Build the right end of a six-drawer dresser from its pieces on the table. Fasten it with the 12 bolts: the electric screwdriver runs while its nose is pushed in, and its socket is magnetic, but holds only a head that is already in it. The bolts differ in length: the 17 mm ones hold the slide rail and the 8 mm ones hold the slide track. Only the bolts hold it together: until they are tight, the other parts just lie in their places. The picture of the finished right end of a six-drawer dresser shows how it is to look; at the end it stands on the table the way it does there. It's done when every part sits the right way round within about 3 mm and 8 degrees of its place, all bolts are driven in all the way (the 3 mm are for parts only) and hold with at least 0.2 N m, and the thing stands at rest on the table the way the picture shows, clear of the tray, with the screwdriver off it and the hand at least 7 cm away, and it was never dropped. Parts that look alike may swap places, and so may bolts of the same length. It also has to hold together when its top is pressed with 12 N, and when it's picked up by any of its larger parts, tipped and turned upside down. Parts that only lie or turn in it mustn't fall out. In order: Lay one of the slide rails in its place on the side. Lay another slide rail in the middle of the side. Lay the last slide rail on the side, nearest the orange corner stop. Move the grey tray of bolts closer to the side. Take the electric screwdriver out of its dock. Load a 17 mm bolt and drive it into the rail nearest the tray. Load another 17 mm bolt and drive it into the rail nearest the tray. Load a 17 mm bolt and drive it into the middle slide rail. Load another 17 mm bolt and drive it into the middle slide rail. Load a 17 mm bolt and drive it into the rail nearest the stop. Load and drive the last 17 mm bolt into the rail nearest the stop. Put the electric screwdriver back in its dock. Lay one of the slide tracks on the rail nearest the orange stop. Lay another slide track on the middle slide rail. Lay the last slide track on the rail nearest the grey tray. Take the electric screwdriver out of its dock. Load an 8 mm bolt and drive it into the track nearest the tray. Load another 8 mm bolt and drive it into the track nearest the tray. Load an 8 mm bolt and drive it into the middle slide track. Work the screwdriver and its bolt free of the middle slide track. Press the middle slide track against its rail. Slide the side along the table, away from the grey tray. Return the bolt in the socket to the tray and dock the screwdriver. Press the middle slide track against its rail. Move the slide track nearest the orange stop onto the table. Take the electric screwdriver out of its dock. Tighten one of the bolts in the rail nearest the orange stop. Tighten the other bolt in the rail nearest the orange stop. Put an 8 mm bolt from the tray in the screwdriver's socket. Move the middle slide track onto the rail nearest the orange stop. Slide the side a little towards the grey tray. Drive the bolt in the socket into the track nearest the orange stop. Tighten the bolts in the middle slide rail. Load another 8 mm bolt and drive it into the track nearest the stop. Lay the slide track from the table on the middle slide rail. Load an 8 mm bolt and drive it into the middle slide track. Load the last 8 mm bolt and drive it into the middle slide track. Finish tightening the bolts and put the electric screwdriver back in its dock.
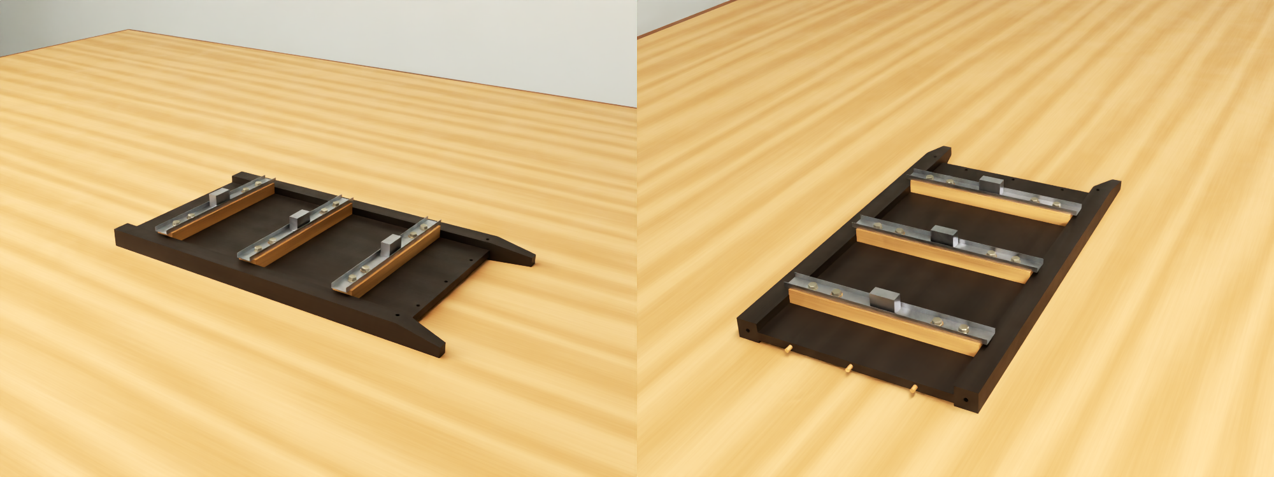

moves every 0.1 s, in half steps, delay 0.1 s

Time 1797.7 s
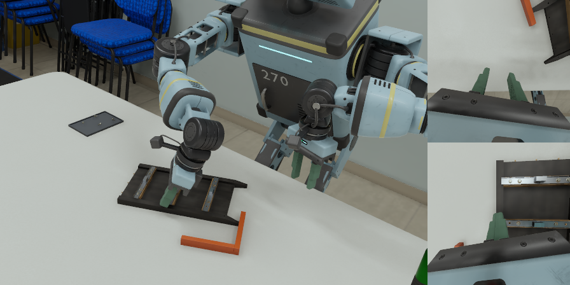C530 R479670467462592500498499600000e476604538 L561649469501600500441500580040e635591446

hold
hold
hold
hold
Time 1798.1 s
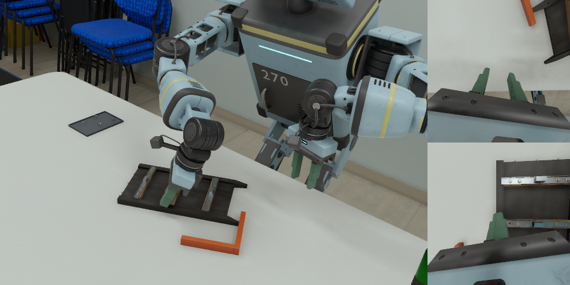C530 R479670467462592500498499600000e476604538 L561649469501600500441500580040e635591446

hold
hold
hold
hold
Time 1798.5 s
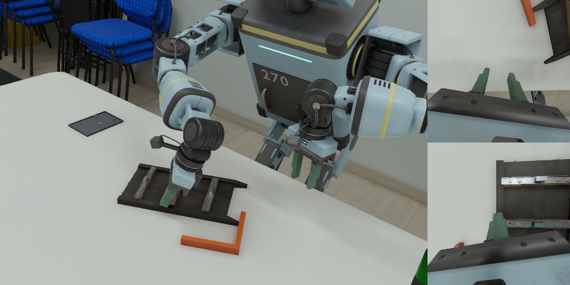C530 R479670467462592500498499600000e476604538 L561649469501600500441500580040e635591446

hold
hold
hold
hold
